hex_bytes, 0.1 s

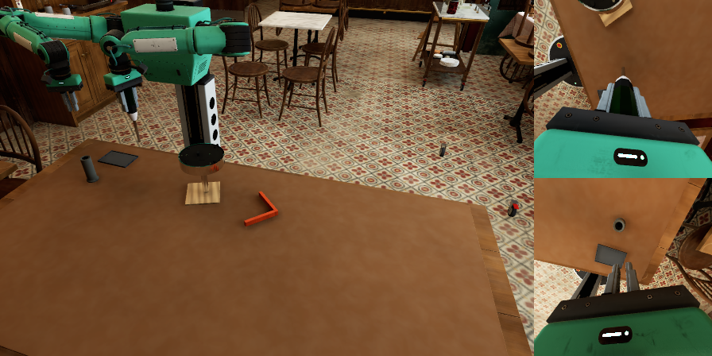R -738 567 1239, 0 100 0, -99 0 -16, 12. L -472 509 1127, 0 100 1, -56 1 -83, 33. Base. Camera 864, 0 59 81, 100 0 0

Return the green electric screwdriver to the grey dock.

79390A7E57F88038CFE516F087183F800800800FF3800800800
